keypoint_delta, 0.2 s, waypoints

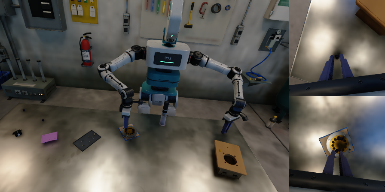R -52 785 800, 0 100 0, -2 0 -100, 15. L 672 827 844, 0 100 -1, -87 0 -49, 22. Base. Camera 855, 5 56 83, 100 -9 0

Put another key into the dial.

L500505500499499499499499499 B500500500
